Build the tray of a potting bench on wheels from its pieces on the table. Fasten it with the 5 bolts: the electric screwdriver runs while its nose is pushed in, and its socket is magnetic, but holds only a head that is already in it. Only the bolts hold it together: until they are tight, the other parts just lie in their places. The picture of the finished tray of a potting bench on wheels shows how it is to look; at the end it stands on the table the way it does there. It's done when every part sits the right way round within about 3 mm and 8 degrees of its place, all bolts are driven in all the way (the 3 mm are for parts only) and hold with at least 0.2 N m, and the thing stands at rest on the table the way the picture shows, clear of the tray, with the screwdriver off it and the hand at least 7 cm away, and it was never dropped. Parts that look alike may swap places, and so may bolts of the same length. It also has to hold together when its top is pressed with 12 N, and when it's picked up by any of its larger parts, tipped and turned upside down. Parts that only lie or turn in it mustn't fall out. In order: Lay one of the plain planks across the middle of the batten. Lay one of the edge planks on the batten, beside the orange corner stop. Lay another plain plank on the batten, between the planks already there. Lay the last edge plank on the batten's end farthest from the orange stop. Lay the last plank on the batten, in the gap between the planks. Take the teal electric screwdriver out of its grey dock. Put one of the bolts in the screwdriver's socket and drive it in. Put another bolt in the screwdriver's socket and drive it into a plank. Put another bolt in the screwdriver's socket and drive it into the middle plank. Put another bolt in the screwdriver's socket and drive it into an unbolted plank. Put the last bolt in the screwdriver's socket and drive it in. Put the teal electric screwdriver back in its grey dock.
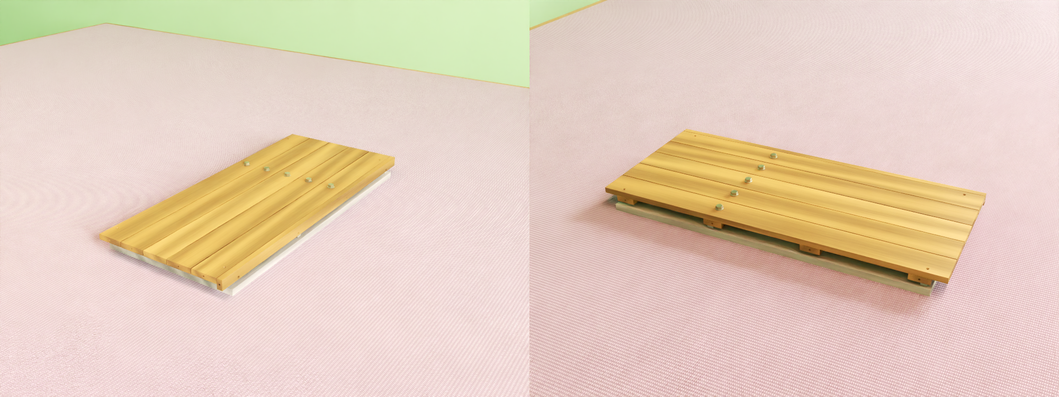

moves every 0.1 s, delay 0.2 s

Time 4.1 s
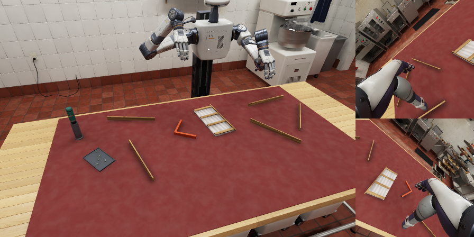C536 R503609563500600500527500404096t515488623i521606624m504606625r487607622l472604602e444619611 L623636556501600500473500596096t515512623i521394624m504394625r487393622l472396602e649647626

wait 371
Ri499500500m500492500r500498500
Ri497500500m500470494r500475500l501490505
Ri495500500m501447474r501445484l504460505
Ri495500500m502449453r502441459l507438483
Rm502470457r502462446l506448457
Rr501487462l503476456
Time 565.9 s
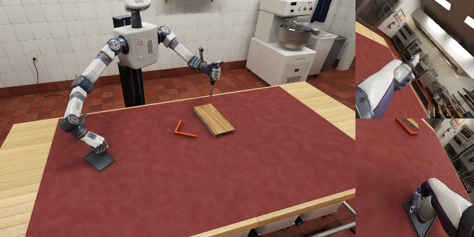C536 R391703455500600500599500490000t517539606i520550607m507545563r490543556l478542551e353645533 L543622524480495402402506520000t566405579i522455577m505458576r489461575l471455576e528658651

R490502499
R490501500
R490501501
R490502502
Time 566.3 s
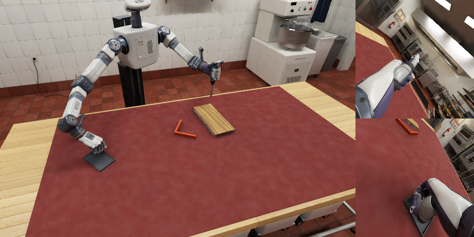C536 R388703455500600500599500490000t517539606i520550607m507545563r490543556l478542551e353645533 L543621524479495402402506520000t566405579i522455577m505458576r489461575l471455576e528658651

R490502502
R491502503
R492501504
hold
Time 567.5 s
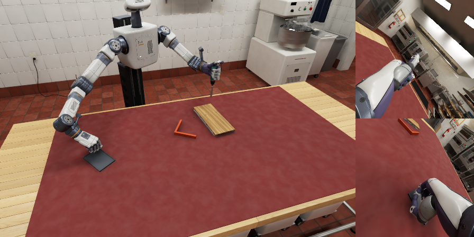C536 R382704456501600500599499489000t517539606i520550607m507545563r490543556l478542551e351647535 L543622524479495402402506520000t566405579i522455577m505458576r489461575l471455576e528658651

R504491495
R505493492
R505496491
R504498494
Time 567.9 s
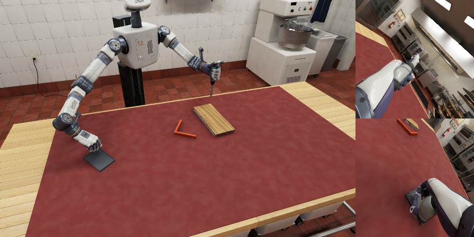C536 R383701455500600500599500489000t517539606i520550607m507545563r490543556l478542551e352646534 L543622524480495402402506520000t566405579i522455577m505458576r489461575l471455576e528658651

hold
R500500500
hold
hold
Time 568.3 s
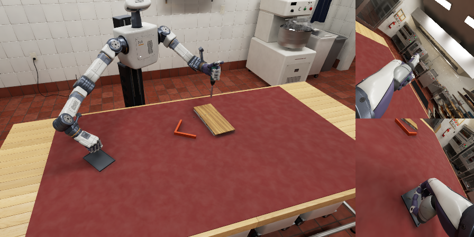C536 R384700453500600500599500490000t517539606i520550607m507545563r490543556l478542551e356644532 L543622524480495402402506520000t566405579i522455577m505458576r489461575l471455576e528658651

hold
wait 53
R500494500
R500487501
R498478502500498500500
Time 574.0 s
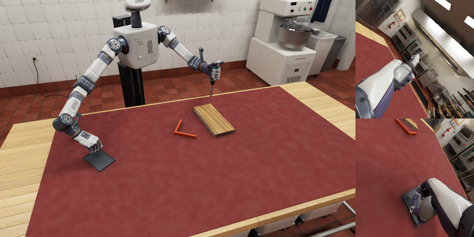C536 R384700453500600500599500490000t517539606i520550607m507545563r490543556l478542551e356644532 L543622524480495402402506520000t566405579i522455577m505458576r489461575l471455576e528658651

R496472504500496500500
R491471508500493500500
R486476514500491500500
R484484517500492500500
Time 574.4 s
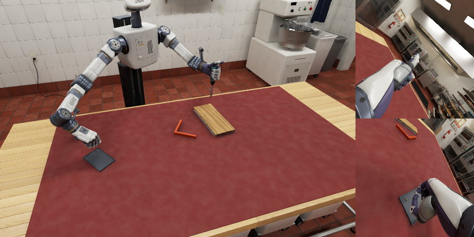C536 R384693454500600500600500492000t517539606i520550607m507545563r490543556l478542551e354642532 L543622524479495402402506520000t566405579i522455577m505458576r489461575l471455576e528658651

R485489517500494500500
R490494511
hold
hold
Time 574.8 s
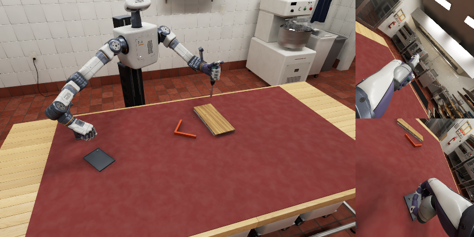C536 R378685460500600499600500503000t517539606i520550607m507545563r490543556l478542551e346640535 L543622524479495402402506520000t566405579i522455577m505458576r489461575l471455576e528658651

hold
R500500501500499500500
hold
hold
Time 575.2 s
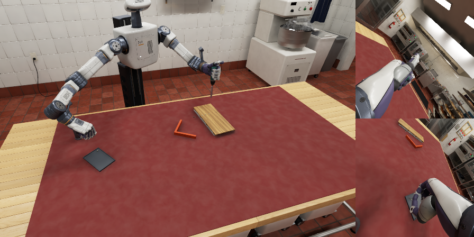C536 R377685460500600499600500503000t517539606i520550607m507545563r490543556l478542551e344640536 L543622524480495402402506520000t566405579i522455577m505458576r489461575l471455576e528658651

B500499501
B496493509
B488481523
B480466539
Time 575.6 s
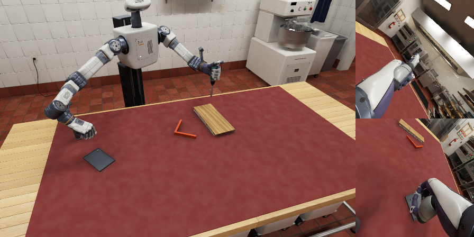C536 R378685460500600499600500504000t517539606i520550607m507545563r490543556l478542551e344640536 L543622524480495402402506520000t566405579i522455577m505458576r489461575l471455576e528658651

B474456551
B469452557
B467454557
B469461551
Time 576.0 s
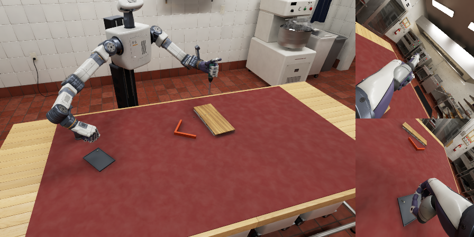C536 R385685453500600499599500516000t517539606i520550607m507545563r490543556l478542551e343640526 L541622536491495400401506508000t566405579i522455577m505458576r489461575l471455576e514658659

B475471540
B484483525
hold
B500500500
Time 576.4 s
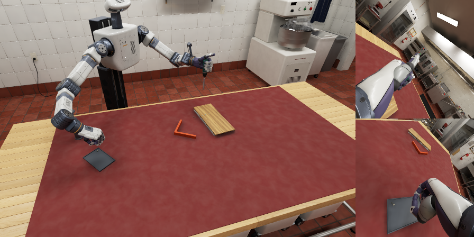C536 R393685448500600499596500529000t517539606i520550607m507545563r490543556l478542551e342640513 L537621551505495400400507495000t566405579i522455577m505458576r489461575l471455576e492658670

hold
hold
hold
hold
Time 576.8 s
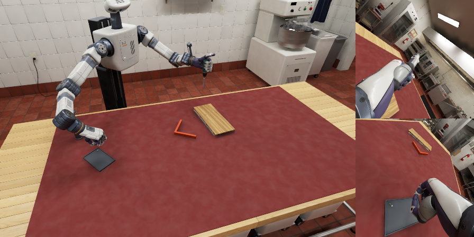C536 R394685448500600499595500530000t517539606i520550607m507545563r490543556l478542551e342640512 L538622552506495400400506494000t566405579i522455577m505458576r489461575l471455576e490658671

hold
hold
hold
hold
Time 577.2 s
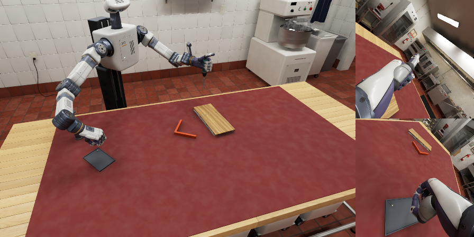C536 R394685448500600499596500530000t517539606i520550607m507545563r490543556l478542551e342640512 L537622552506495400400506494000t566405579i522455577m505458576r489461575l471455576e490658671

hold
hold
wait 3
R498500501
R492502505500498500500
